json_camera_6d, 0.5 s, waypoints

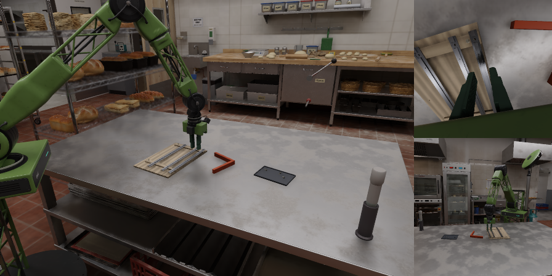R -54 53 1340, 3 92 39, 84 19 -51, 25. Base. Camera 601, -3 -93 -38
{"arm": {"position": [-0.054, 0.053, 1.340], "rotation": [0.544, -0.337, 0.769, 0.839, 0.190, -0.510], "gripper": 0.025}, "base": [0.000, 0.000, 0.000]}

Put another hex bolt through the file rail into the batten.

{"arm": {"position": [-0.040, 0.010, 1.350], "rotation": [0.544, -0.336, 0.769, 0.839, 0.190, -0.510], "gripper": 0.031}, "base": [0.000, 0.000, 0.000]}
